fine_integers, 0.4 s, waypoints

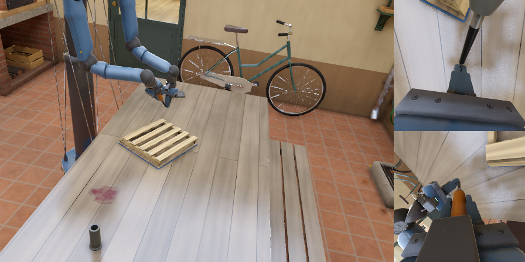R 435 40 190, 0 64 -76, -25 -74 -62, 30. L 436 158 72, 0 -22 -98, -100 0 0, 2. Base. Camera 1273 -1474 1065, -30 79 -54, 90 42 12
43504,4043,18970,-24251,3094,1153,3000,43613,15838,7218,21068,-21066,2334,166,0,0,0

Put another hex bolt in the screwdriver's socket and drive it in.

43489,4374,18596,-24229,3082,1146,82,43628,15841,7388,21175,-20977,2191,34,-4,51,-2
